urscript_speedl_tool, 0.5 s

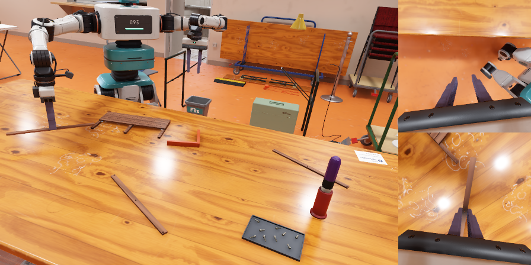R -538 511 1021, 0 100 -1, 45 0 -89, 15. L -4 392 1562, 0 100 0, -98 0 17, 44. Base. Camera 570, 3 44 90, 100 -7 0

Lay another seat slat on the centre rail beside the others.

speedl(in_tool([0.208, 0.002, -0.012, 0.00, 0.00, 0.46]), a=5) # right
rq_move(255) # right
speedl(in_tool([0.000, 0.000, 0.000, 0.00, 0.00, 0.00]), a=5) # left
rq_move(167) # left
set_base([0.000, 0.000, 0.000])
